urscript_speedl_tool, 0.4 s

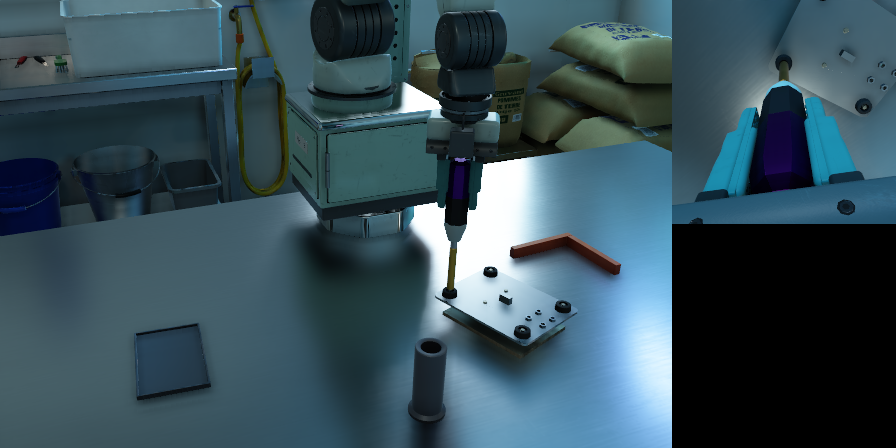R 172 404 898, 0 100 0, 98 0 -19, 32. Camera 1364, 0 44 90, 100 1 0

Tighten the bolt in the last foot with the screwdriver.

speedl(in_tool([-0.005, -0.002, 0.001, 0.00, 0.00, 0.00]), a=5)
rq_move(255)
